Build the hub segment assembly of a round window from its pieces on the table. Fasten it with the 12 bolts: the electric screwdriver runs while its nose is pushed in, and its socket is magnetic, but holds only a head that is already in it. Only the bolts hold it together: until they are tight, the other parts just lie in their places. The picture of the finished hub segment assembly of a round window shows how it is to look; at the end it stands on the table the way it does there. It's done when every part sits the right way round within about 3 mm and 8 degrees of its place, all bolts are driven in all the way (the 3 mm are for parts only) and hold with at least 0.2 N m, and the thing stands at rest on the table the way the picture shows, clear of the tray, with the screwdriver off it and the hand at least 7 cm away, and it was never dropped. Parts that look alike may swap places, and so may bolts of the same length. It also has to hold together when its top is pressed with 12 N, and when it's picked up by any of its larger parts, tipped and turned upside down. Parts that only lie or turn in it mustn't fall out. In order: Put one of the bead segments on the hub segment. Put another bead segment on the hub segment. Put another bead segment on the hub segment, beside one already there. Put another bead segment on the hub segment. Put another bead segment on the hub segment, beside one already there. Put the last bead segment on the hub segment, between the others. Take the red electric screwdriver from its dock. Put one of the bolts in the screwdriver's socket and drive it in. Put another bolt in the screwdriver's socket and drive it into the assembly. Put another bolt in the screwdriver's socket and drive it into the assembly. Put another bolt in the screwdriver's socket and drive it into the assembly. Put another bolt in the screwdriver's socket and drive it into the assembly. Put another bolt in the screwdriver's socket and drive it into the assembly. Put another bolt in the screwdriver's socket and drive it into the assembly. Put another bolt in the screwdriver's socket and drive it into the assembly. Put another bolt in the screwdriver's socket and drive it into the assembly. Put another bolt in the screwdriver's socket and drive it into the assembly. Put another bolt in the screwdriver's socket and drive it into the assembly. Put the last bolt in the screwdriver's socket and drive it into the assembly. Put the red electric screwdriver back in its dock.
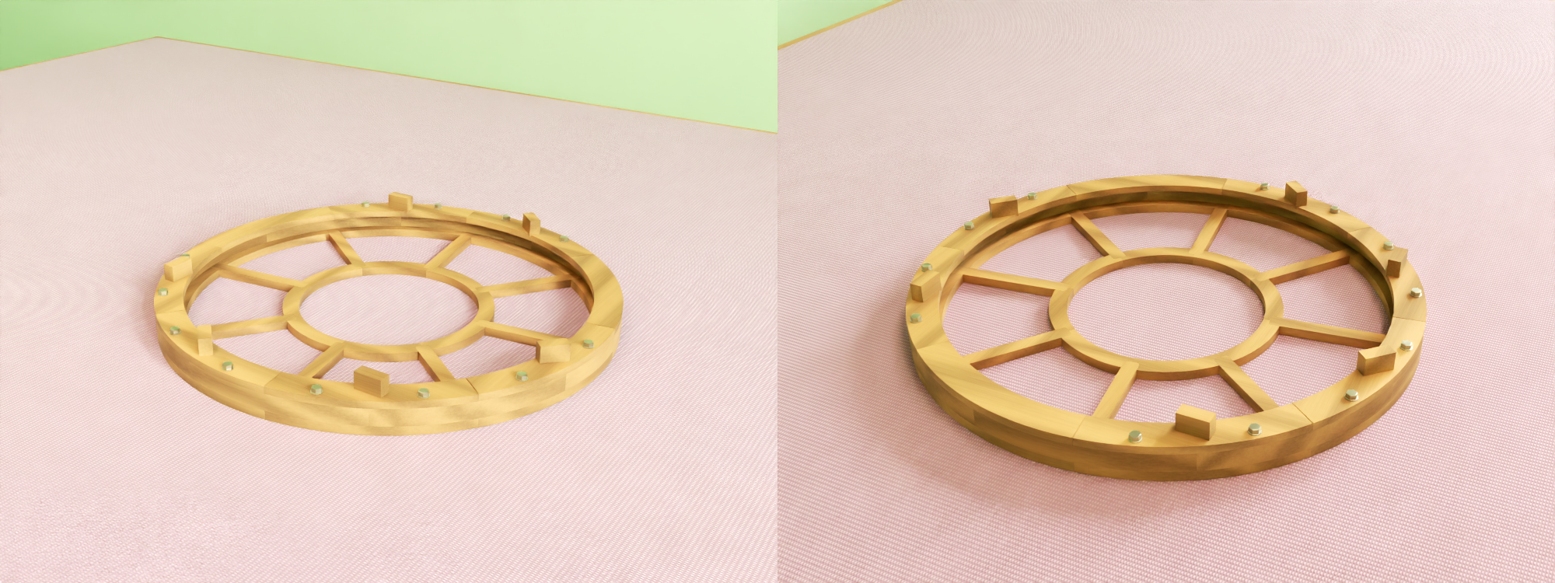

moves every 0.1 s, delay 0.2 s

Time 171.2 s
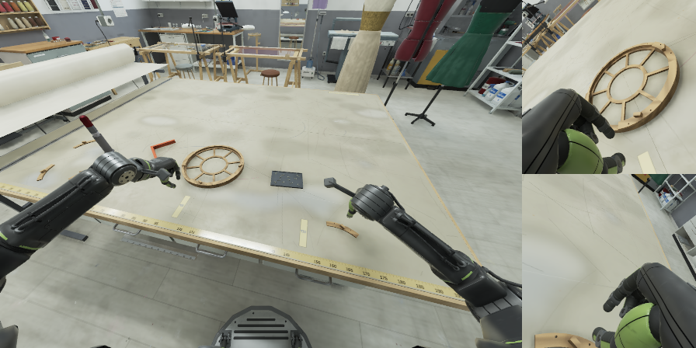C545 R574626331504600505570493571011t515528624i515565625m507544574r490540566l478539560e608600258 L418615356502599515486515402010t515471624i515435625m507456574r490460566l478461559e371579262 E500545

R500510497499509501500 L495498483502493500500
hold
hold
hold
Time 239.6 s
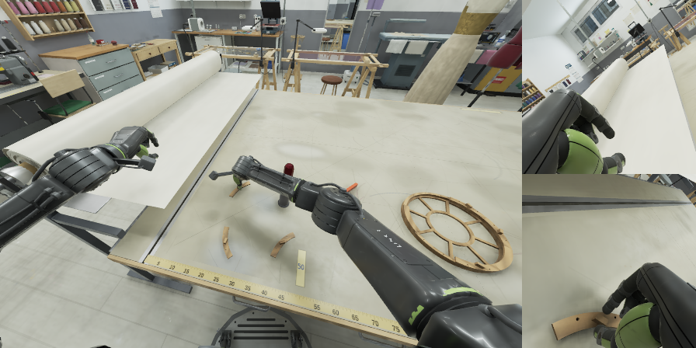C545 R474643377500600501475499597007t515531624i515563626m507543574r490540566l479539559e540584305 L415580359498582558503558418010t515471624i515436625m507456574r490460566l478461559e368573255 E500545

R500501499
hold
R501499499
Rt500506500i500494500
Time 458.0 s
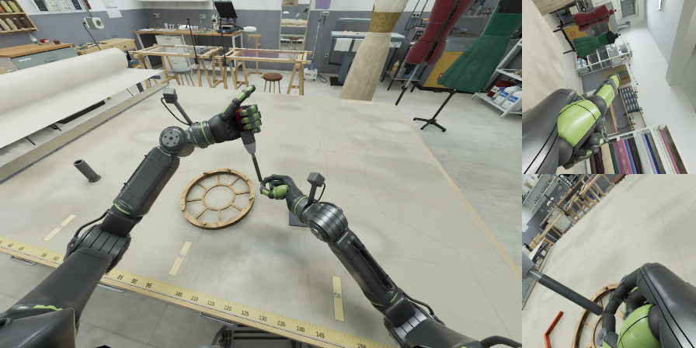C545 R497597337408522531536521591000t518541606i519553607m507545562r490543556l478541551e578623254 L498544346586465463456486411000t565404579i522464570m505466570r489466570l471454576e406597290 E500545

R501499500
hold
R499499501
R498499500
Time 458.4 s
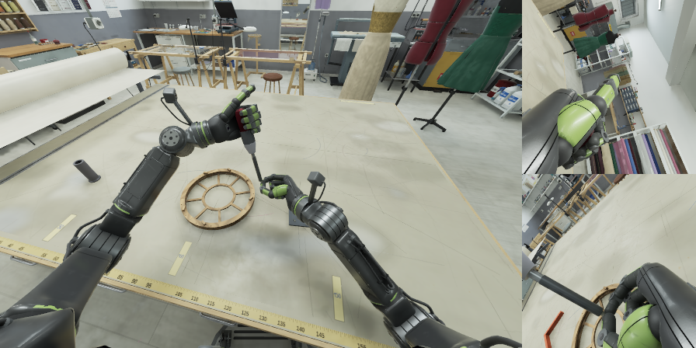C545 R497597337408522531536521591000t518541606i519553607m507545562r490543556l478541551e578623254 L498544346586465463456486411000t565404579i522464570m505466569r489466570l471454576e406597290 E500545

R499499498 Li500498494
R500499497i501495497
R501499498e503499501
hold
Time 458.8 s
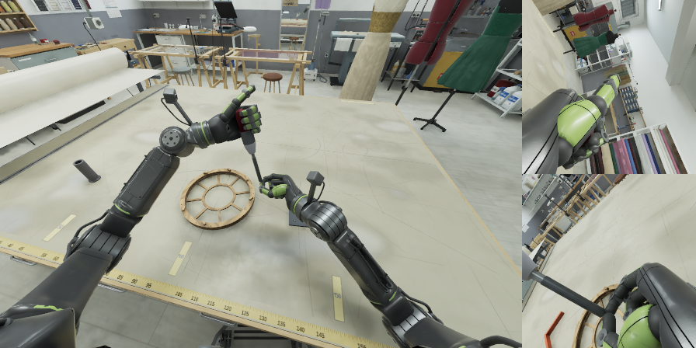C545 R496597337408522531536521591000t518541606i519553607m507545562r490543556l478541551e577623255 L498545346586465463456486411000t565404579i522464570m505466569r489466570l471454576e406597290 E500545

R500498499
R500497499
R500497499
hold
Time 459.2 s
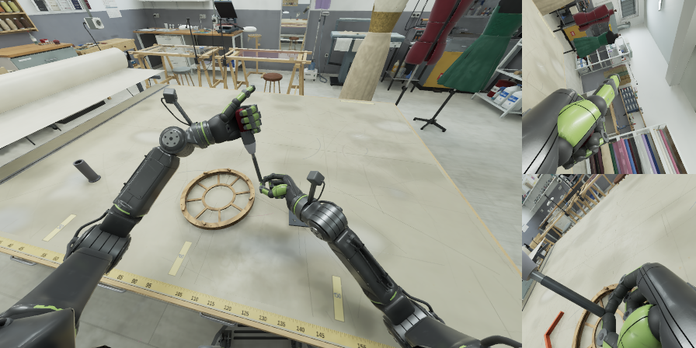C545 R496597337408522531536521591000t518541606i520553607m507545562r490543556l478541551e578623255 L498544346586465463456486411000t565404579i522464570m505466569r489466570l471454576e406597290 E500545

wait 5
Rt501506496
hold
L501499498501500500500
hold
L500499499
hold
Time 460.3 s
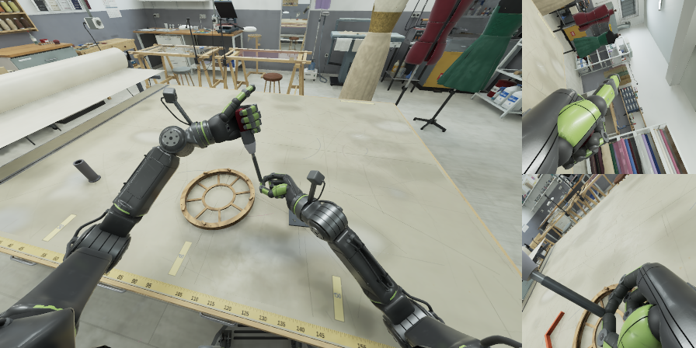C545 R496597337408522531536521591000t518541606i520553607m507545562r490543556l478541551e578623255 L498544346586465463456486411000t565404579i522464570m505466569r489466570l471454576e406597290 E500545

R500499499t501505497i500496497
Rt500502499i500498499
Rt500499500i500501500
Rt500497500i500503500
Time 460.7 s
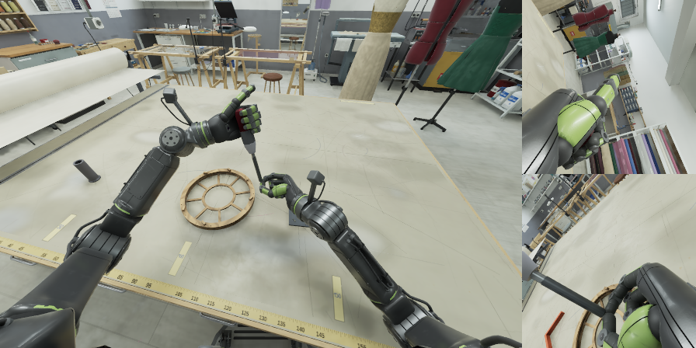C545 R496597338408522531536521591000t518541606i520553607m507545562r490543556l478541551e578623255 L498544346586465463456486411000t565404579i522464570m505466569r489466570l471454576e406597290 E500545

Rt500494500i500505500
Rt500492501i499507500m500499505r500498503l501498502
Rt500495500i499506500m500499506r500498506l500498505
Rt500498500i499503500m500500506r500498506
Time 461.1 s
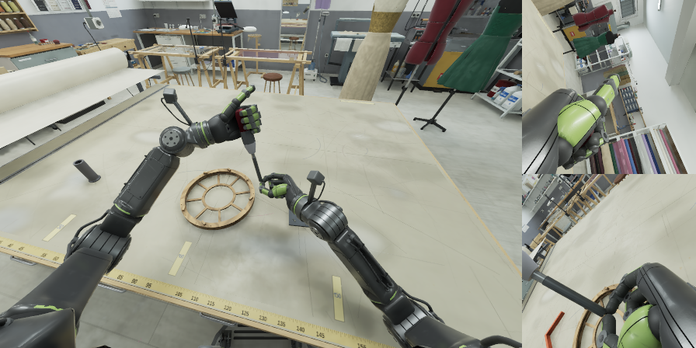C545 R496597337408522531536521591000t518538606i519556607m507545562r490543556l478541551e578623255 L498545346586465463456486411000t565404579i522464570m505466569r489466570l471454576e406597290 E500545

R501499499m500500506r500500503
R507500496i500499500m500500505r500500502l500501503
R514502493m499499505r500500504l501500504
R517502492 L501498498
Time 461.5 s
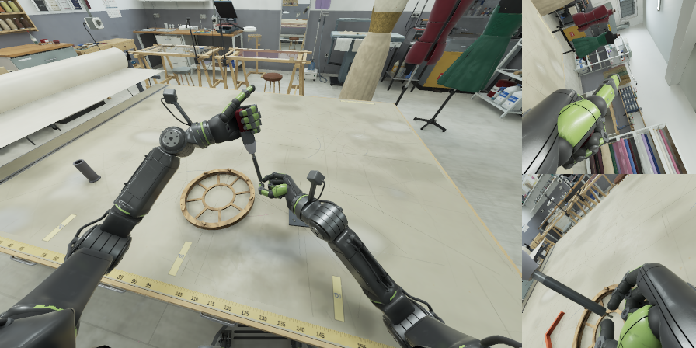C545 R497597337408522531536521591004t518534606i518562607m507544569r490540562l478539555e578623255 L498545346586465463456486411000t565404579i522464570m505466569r489466570l471454576e406597290 E500545

R516501493
R510500495
hold
hold
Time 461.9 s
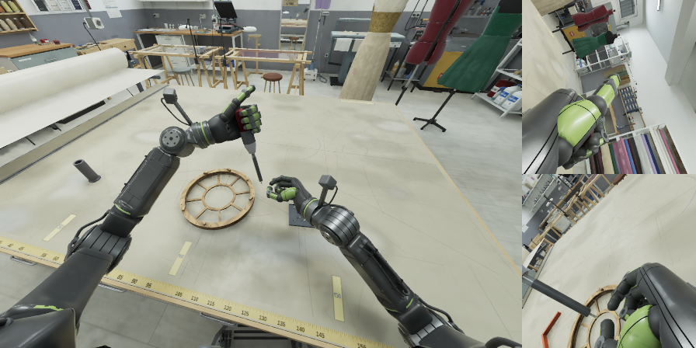C545 R503597335408522531536521591003t518534606i518561608m506543574r490540566l479539559e584621251 L498544346586465463456486411000t565404579i522464570m505466569r489466570l471454576e406598290 E500545

hold
hold
hold
hold
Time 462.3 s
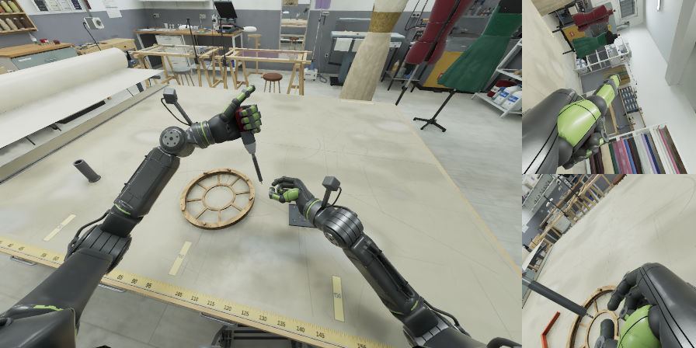C545 R504598334408522531536521591003t518534606i518561608m506543574r490540566l479539559e585621250 L498545346586465463456486411000t565404579i522464570m505466569r489466570l471454576e406597290 E500545

hold
hold
hold
hold
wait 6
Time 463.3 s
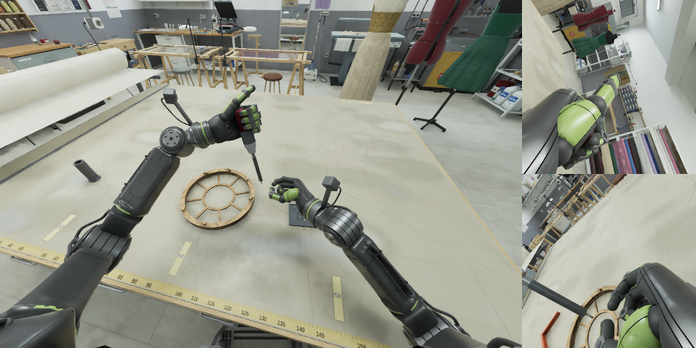C545 R504598334408522531536521591003t518534606i518561608m506543574r490540566l479539559e585621250 L498544346586465463456486411000t565404579i522464570m505466569r489466570l471454576e406597290 E500545

hold
hold
hold
hold
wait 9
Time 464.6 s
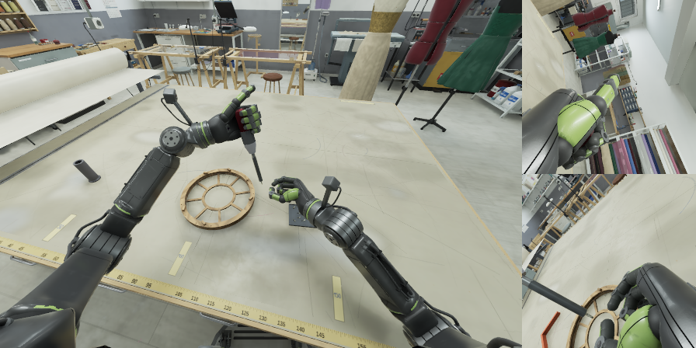C545 R504598334408522531536521591003t518534606i518561608m506543574r490540566l479539559e585621250 L498544346586465463456486411000t565404579i522464570m505466569r489466570l471454576e406597290 E500545

hold
hold
hold
hold
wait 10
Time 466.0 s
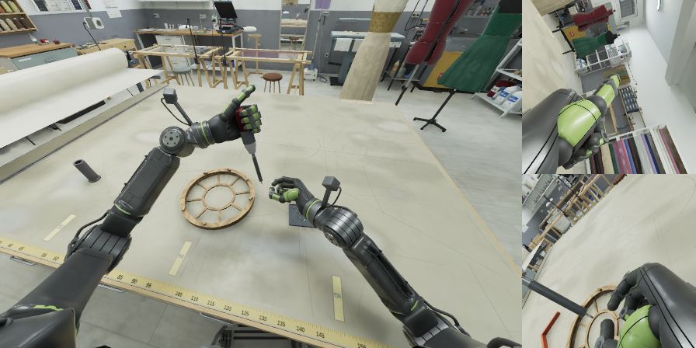C545 R504598334408522531536521591003t518534606i518561608m506543574r490540566l479539559e585621250 L498544346586465463456486411000t565404579i522464570m505466569r489466570l471454576e406597290 E500545

hold
hold
hold
hold
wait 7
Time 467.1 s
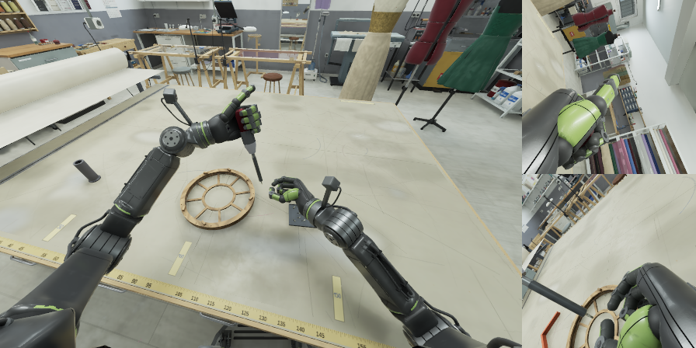C545 R504598334408522531536521591003t518534606i518561608m506543574r490540566l479539559e585621250 L498544346586465463456486411000t565404579i522464570m505466569r489466570l471454576e406597290 E500545

hold
hold
hold
hold
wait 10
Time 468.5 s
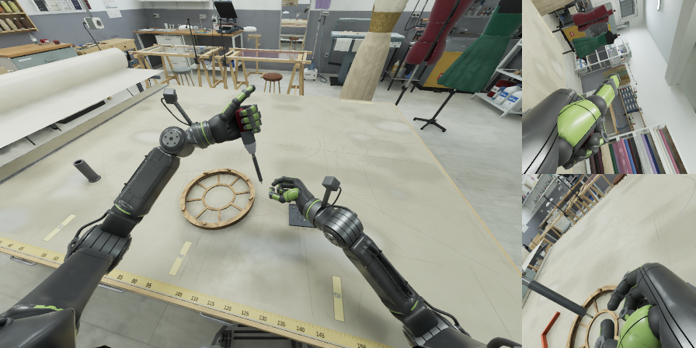C545 R504598334408522531536521591003t518534606i518561608m506543574r490540566l479539559e585621250 L498544346586465463456486411000t565404579i522464570m505466569r489466570l471454576e406597290 E500545

hold
hold
hold
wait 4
R501500499500497499500t500501500i500499500 L496500498501500501500
